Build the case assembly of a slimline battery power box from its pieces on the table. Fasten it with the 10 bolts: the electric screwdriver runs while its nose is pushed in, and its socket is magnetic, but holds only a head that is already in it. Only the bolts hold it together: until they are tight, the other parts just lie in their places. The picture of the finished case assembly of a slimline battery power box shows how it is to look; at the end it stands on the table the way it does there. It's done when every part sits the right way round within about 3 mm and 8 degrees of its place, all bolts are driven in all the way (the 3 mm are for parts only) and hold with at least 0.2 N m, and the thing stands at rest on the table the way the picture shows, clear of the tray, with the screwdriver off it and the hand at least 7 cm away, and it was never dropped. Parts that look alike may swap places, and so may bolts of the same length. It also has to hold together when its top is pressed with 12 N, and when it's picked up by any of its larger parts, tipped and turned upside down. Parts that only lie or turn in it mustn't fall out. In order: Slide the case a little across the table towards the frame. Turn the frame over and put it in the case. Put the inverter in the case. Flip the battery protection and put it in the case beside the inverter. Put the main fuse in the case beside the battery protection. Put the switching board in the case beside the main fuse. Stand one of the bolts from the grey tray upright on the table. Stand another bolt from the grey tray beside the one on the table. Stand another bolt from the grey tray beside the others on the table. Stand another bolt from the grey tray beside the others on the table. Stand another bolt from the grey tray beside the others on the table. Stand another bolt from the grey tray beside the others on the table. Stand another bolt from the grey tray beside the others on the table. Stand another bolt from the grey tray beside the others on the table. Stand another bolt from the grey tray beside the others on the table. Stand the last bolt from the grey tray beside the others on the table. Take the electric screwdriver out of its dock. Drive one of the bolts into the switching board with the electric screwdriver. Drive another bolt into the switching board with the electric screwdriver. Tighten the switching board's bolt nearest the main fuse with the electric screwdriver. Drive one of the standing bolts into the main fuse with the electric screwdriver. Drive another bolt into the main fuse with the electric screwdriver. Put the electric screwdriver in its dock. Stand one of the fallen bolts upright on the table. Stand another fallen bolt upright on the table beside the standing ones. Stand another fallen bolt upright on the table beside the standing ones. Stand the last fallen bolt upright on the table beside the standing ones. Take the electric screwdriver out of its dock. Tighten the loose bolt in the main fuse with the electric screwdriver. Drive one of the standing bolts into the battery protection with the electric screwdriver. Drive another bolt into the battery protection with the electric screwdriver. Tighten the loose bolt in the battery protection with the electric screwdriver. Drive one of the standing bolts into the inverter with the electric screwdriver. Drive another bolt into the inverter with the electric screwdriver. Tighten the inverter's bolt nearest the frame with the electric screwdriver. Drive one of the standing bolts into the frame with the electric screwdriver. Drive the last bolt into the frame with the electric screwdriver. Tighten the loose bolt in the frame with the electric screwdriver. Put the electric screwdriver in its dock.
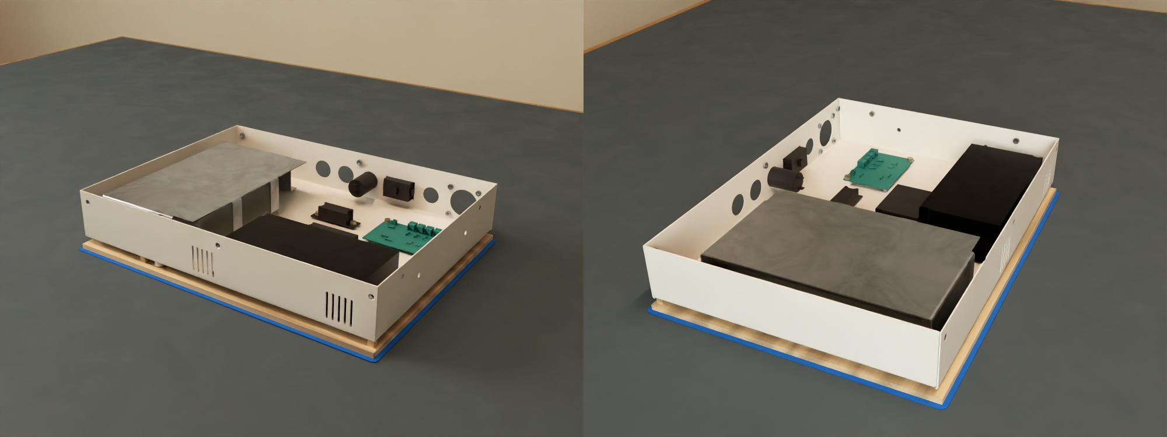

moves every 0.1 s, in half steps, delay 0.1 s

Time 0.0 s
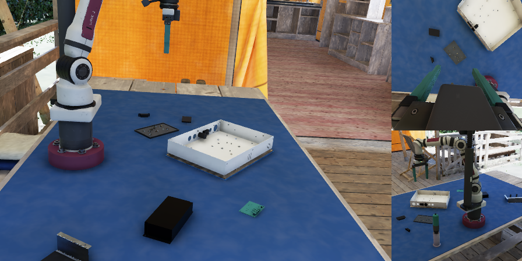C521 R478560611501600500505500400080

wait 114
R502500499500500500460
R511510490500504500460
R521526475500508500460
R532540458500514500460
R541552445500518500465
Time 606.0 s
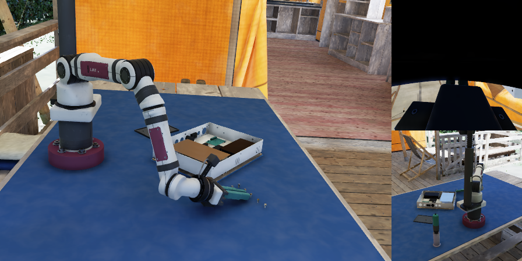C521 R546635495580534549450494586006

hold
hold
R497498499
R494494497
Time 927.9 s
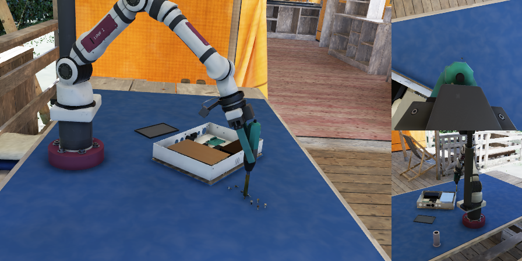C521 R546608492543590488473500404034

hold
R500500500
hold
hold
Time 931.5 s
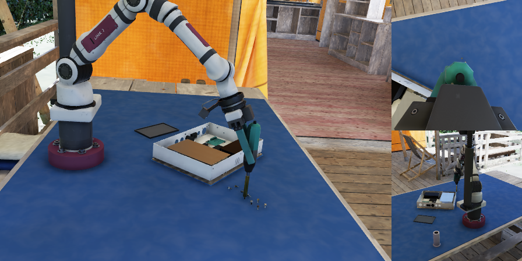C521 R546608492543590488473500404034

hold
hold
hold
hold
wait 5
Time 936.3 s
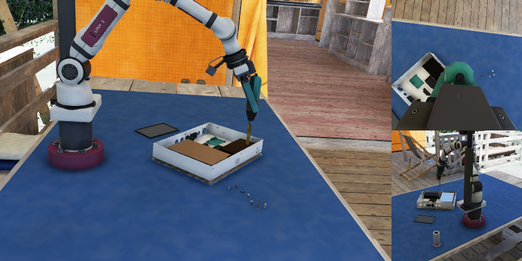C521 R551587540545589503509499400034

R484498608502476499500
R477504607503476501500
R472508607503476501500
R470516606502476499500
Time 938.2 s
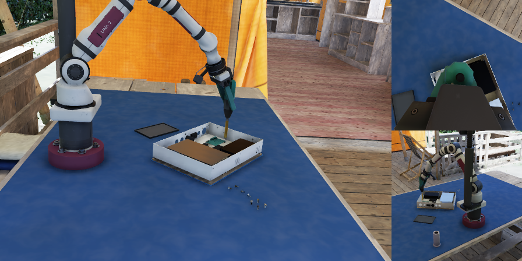C521 R539602588540589521546500411034

hold
hold
hold
hold
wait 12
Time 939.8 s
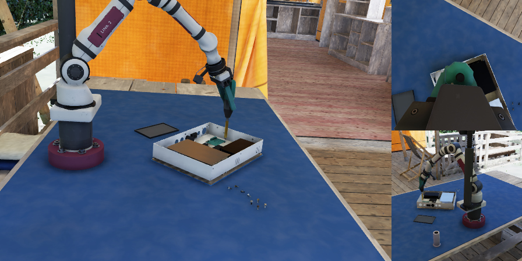C521 R539602588540589521546500411034

hold
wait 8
R500500500
R498504501
R497506504
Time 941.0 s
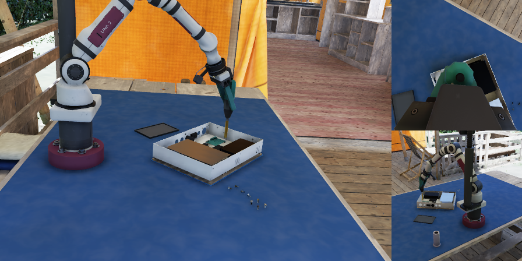C521 R539603588540589521546500411034

R497504504
R498502501
hold
R500500500
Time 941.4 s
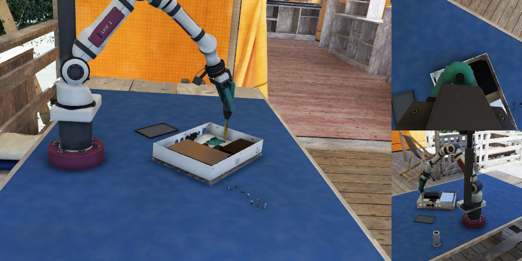C521 R539604589540589521546500411034

R500500500
R500500500
hold
hold
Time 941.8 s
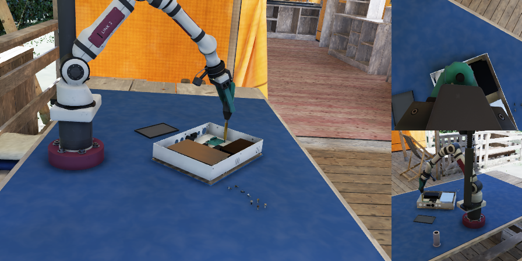C521 R539605589540589521546500411034

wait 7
R502500499
hold
R502500499
R499500498
R499500498
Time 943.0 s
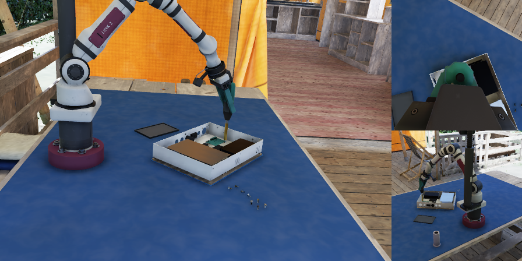C521 R539605589540589521546500411034

R500500500
hold
hold
hold
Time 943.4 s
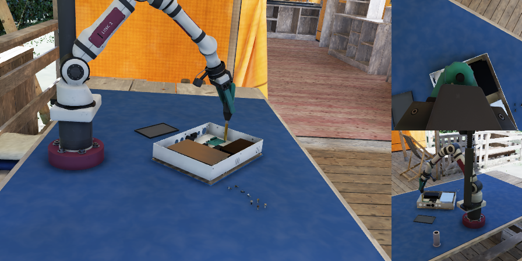C521 R539605588540589521546500411034

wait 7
R500498500
R500500500
R501500502
hold
hold
hold
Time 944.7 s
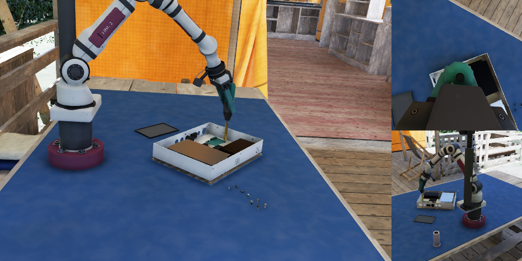C521 R539605589540589521546500411034

R500502500
hold
hold
hold
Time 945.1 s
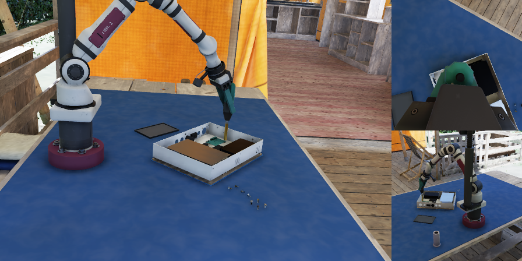C521 R539605589540589521546500411034

hold
hold
hold
hold
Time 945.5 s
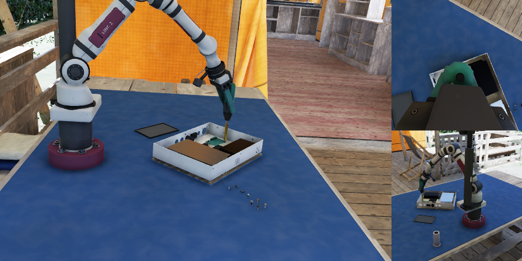C521 R539605589540589521546500411034

hold
hold
R500500500
R500498500
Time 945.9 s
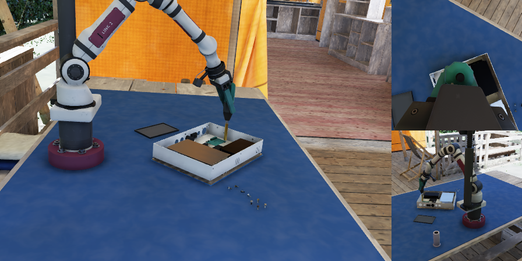C521 R539605589540589521546500411034

R500500500
R498502501
hold
R499500498
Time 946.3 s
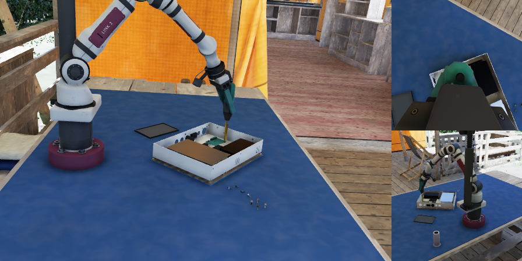C521 R539605589540589521546500411034

hold
R502500499
R503500501
R503500501
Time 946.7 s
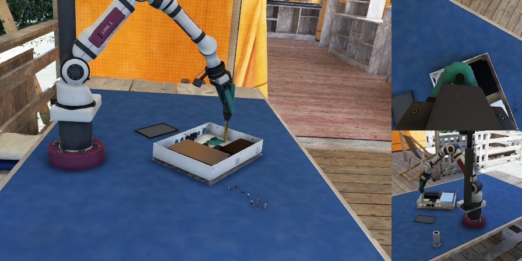C521 R539605589539589521546501411034

hold
R501500502
hold
R498500501
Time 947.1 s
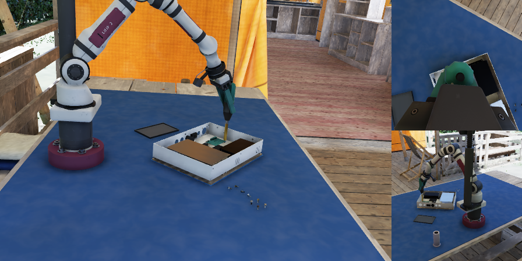C521 R539605589540589521546500411034

hold
R500500500
hold
hold
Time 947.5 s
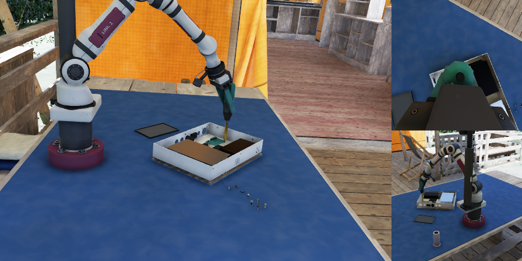C521 R539605589540589521546500411034

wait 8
R502502499
R502506499
hold
R500506500
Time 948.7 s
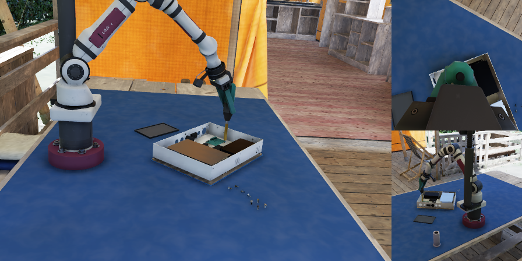C521 R539606589540589521546501411034

hold
hold
hold
R499504498
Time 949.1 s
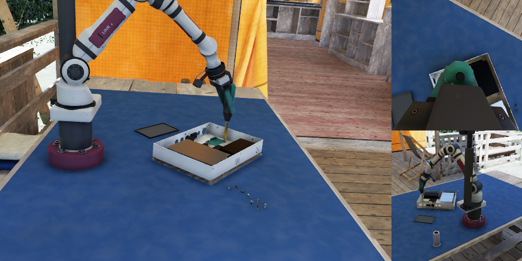C521 R539606589540589521546501411034

hold
hold
hold
hold
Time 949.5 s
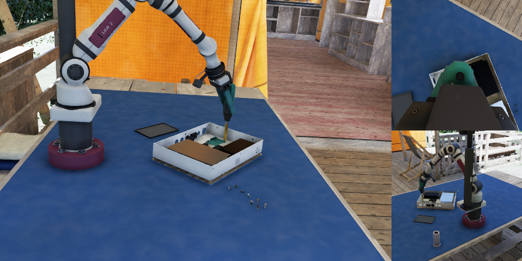C521 R539606589540589521546501411034

hold
hold
hold
R500500500
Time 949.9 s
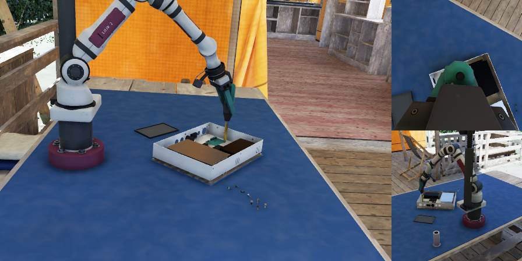C521 R539606589540589521546501411034

R500496500
hold
hold
hold
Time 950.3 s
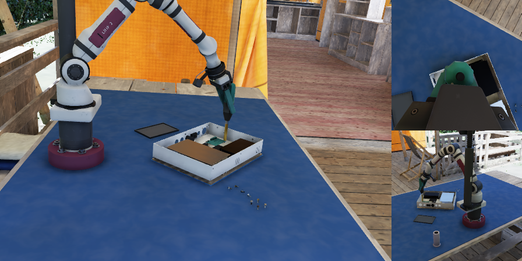C521 R539605589540589521546501411034

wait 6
R499502498
R499504498
R500506500
R500506500
hold
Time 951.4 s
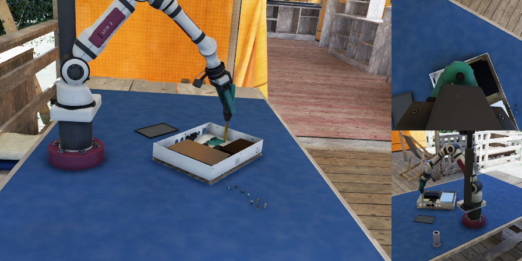C521 R539606589540589521546501411034

hold
hold
hold
hold
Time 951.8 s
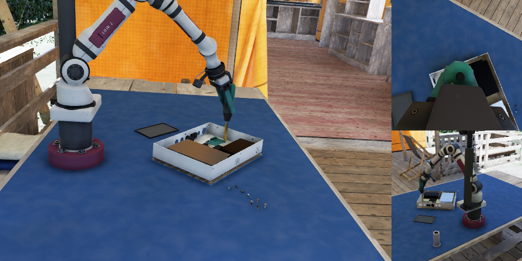C521 R539606589540589521546501411034

R500506500
hold
hold
hold
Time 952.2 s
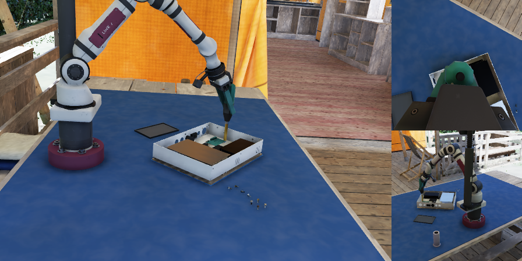C521 R539606589540589521546501411034

hold
hold
hold
hold
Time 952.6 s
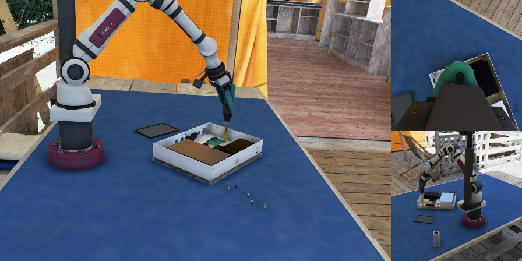C521 R539606589540589521546501411034

hold
hold
hold
hold
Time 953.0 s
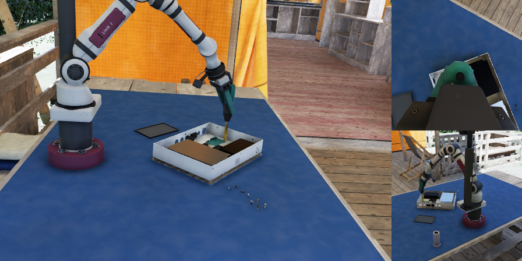C521 R539606589540589521546501411034

R500506500
hold
R500504500
hold
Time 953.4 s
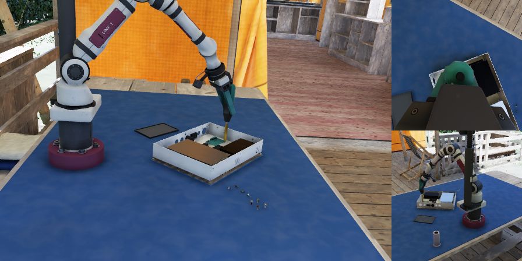C521 R539606589540589521546501411034

hold
hold
hold
hold
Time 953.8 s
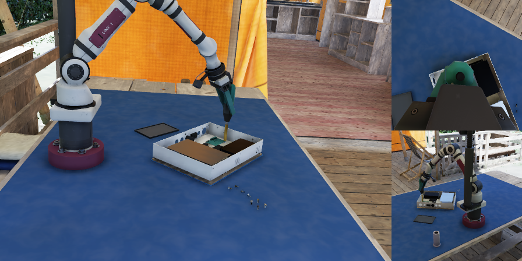C521 R539606589540589521546501411034

hold
hold
R499504498
hold
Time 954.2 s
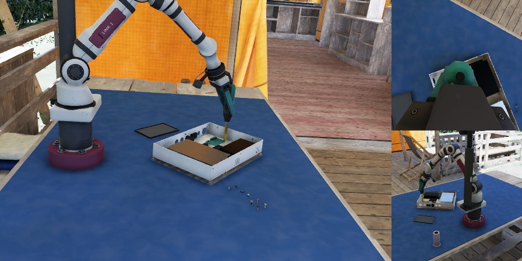C521 R539606589540589521546501411034

hold
hold
R498504501
hold
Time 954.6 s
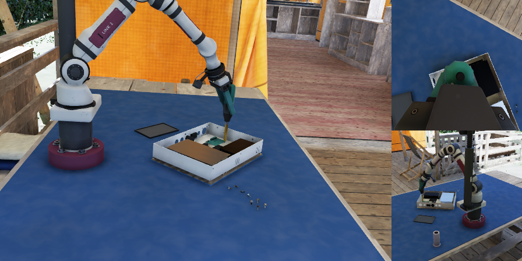C521 R539606589540589521546501411034

hold
hold
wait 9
R500506500
hold
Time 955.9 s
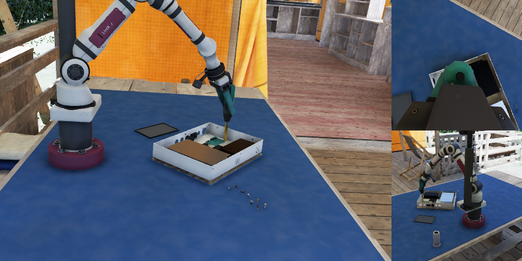C521 R539606589540589521546500411034

hold
hold
hold
hold
